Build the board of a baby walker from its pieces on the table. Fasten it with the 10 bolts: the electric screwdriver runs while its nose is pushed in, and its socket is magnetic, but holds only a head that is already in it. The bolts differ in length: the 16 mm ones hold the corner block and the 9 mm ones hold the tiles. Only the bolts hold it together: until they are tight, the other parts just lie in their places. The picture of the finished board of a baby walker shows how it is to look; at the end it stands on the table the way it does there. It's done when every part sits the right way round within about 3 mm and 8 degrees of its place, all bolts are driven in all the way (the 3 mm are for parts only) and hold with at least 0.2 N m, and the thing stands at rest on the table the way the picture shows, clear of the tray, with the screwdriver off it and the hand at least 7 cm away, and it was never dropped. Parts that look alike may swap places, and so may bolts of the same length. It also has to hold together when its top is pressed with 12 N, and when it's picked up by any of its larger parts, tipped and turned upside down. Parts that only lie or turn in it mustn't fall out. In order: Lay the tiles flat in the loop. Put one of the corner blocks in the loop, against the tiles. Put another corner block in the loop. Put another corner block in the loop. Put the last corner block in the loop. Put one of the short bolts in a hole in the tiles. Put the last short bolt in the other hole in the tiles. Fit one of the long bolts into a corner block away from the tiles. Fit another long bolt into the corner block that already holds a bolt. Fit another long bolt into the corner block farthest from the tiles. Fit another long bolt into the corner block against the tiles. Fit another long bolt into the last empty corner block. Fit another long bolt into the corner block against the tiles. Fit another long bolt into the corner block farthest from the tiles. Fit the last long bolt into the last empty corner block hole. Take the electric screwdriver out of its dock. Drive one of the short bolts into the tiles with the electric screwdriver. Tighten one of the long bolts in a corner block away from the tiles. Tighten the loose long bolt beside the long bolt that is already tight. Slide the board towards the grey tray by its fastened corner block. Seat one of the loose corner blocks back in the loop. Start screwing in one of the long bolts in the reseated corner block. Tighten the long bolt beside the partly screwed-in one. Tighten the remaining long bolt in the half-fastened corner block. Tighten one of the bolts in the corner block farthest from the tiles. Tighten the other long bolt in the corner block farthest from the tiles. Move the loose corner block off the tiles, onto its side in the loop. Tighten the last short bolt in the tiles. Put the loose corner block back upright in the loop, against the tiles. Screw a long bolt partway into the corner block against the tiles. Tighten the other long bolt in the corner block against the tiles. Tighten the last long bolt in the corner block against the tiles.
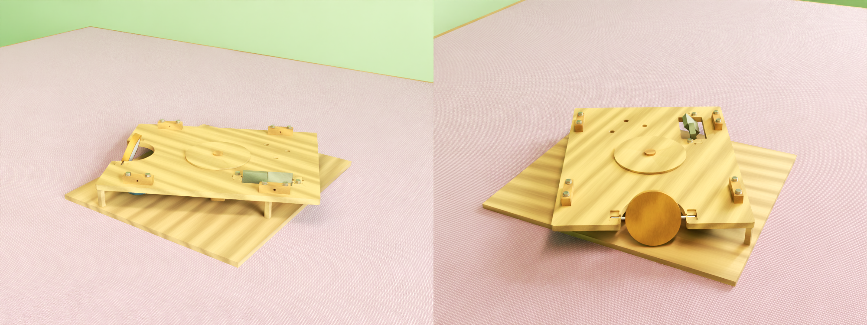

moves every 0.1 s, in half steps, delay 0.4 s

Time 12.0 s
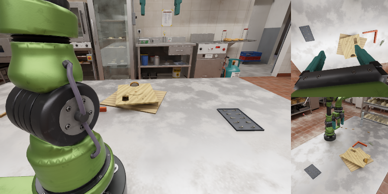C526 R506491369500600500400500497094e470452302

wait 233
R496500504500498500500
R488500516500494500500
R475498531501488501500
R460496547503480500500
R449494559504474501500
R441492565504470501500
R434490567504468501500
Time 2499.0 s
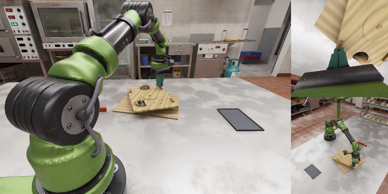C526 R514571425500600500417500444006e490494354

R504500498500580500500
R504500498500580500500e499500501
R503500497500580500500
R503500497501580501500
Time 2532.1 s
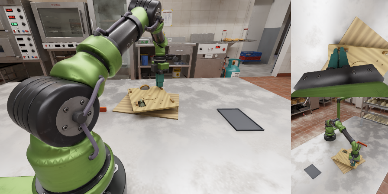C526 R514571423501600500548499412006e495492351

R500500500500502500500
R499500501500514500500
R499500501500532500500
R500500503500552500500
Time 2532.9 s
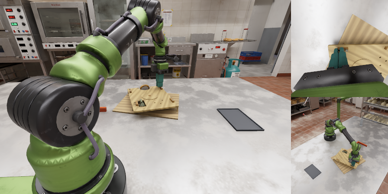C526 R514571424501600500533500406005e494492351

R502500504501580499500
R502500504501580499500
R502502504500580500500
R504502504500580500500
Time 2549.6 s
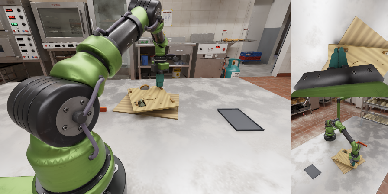C526 R514571423501600500546500411005e495492351

R500500503500580500500
R500500503500580500500
R502500504500580500500
R502500504500580500500
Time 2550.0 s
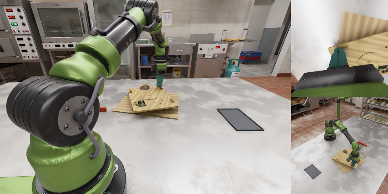C526 R514571424501600500504500400005e493493352

R503500503501580501500
R504500504501580499500e499504501
R504500504500580500500
R504500504500580500500
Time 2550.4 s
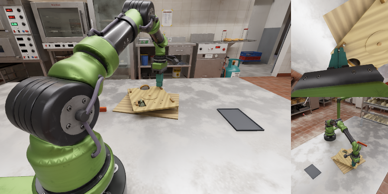C526 R514571425500600499447500415005e491493353

R506500503501580499500
R504498501501580499500
R504498501503580500500
R504498501501580501500
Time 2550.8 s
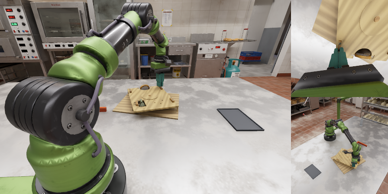C526 R514571425500600499409500459005e490494354

R504498501500580500500
R504498501501580499500
R503500500501580499500
R504500498500580500500
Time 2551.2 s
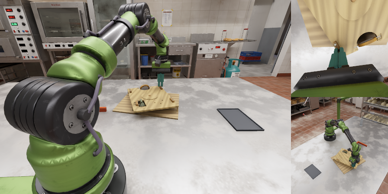C526 R515571426500600500401500517005e488495355

R503500497500580500500
R501502496501580499500
R501502496503580500500
R500502494501580501500
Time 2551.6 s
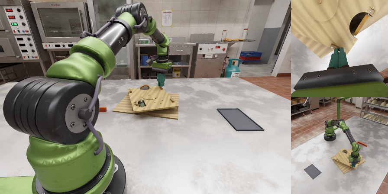C526 R516571425500600500428500569005e486495356

R500502494500576500500
R498500496500562500500
R499500499500544500515
R499500499499522501507
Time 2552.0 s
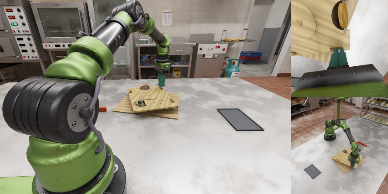C526 R517571424501600501478499598005e484494356

hold
hold
hold
R501500499500500500500
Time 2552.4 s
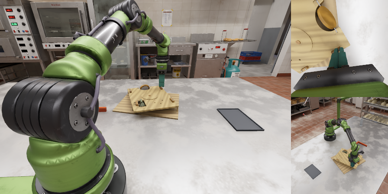C526 R517571424501600500517499599005e481494357

R501500501500496500500
R501500501500482500500
R501500501500464500500
R500498503500444500500
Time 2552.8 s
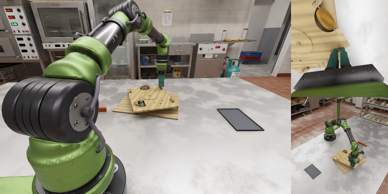C526 R516571424500600500519500598012e481494357

R500500506500428500500
R499500504500420500500
R500500503500420500500
R497500503500420500500
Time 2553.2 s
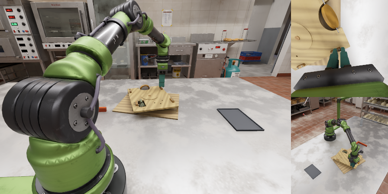C526 R517571424500600500501500600012e482494357

R497500503500420500500
R497500503500420500500
R497498503500420500500
R496500502499420499500
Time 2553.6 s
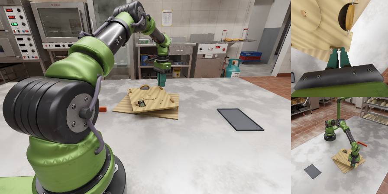C526 R516571425500600500446500584012e485495356

R494500500499420499500
R494500500500420500500
R497500500500420500500
R499500499500420500500
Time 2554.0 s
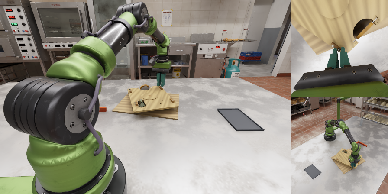C526 R516571426500600500408500540012e487495355

R496500499500420500500
R496500499500420500500
R497502497499420499500
R499500499499420499500
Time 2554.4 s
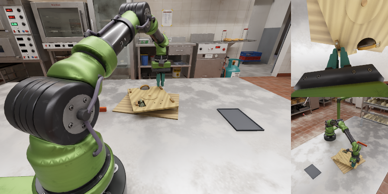C526 R515571426501600500402501482012e488494355

R497500500500420500500
R497500497499422501500
R498500496499420501500
R497500497500420500500
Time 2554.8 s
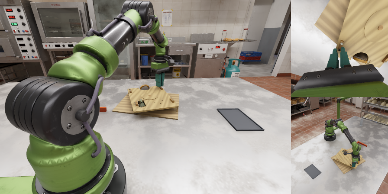C526 R514571425501600500428501430012e490494354

R500502497500420500500
R501500496500420500500
R501500496500424500500
R501500496500438500500
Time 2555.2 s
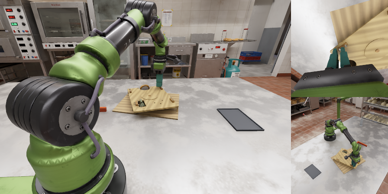C526 R514571425500600500479500402012e492494353

R501500496500456500500
R500500497500478500500
hold
R500500500500500500500
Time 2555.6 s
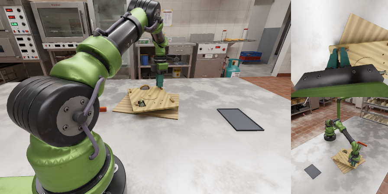C526 R514571424500600500535500406012e494493351

hold
hold
hold
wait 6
R500500500500500500497
